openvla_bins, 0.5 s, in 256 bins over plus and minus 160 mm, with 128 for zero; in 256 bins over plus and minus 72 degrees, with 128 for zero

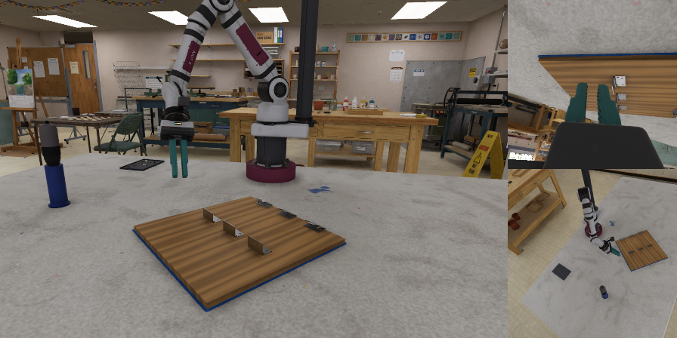R -178 8 743, 16 89 -42, 92 1 38, 12. Camera 295, 2 -97 -26

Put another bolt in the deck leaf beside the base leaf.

59 110 195 149 149 139 37
